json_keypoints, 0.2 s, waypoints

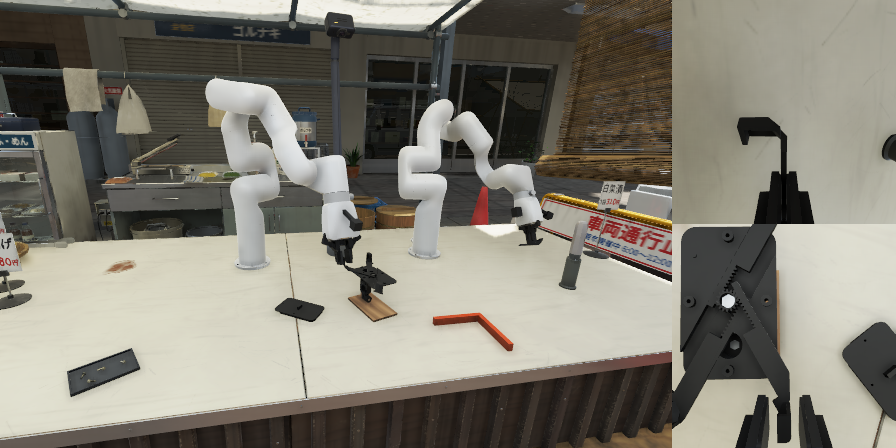R 341 -56 130, 31 8 -95, 29 -96 1, 21. L 140 730 80, 46 0 -89, 89 -2 46, 2. Camera 1206 -245 491, -94 18 -29, 18 98 2
{"right": {"points": [303.7, -66.6, 243.8, 334.7, -36.8, 129.9, 346.6, -76.2, 130.2]}, "left": {"points": [84.5, 730.1, 186.1, 149.6, 729.6, 84.7, 129.7, 730.0, 74.4]}}

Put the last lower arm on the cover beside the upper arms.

{"right": {"points": [303.9, -66.5, 244.0, 334.9, -36.7, 130.1, 346.8, -76.1, 130.5]}, "left": {"points": [89.3, 726.2, 189.2, 153.1, 724.6, 87.1, 135.4, 725.6, 77.9]}}
